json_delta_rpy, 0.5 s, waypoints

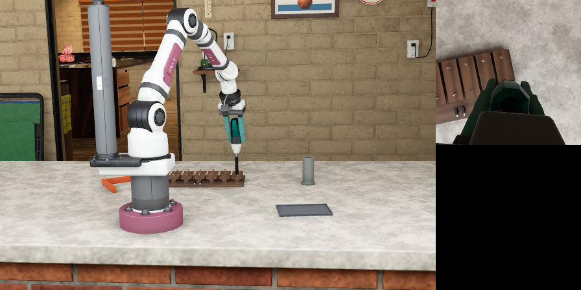R 453 -198 155, 34 -9 -94, -25 -97 0, 33. Camera -1460 -347 487, 98 11 -18, 11 -99 -2

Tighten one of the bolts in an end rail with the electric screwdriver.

{"arm": {"position": {"x": 0.6, "y": -0.3, "z": -4.5}, "rotation": {"roll": 0.0, "pitch": 0.2, "yaw": 0.0}, "grip": 0.00}}
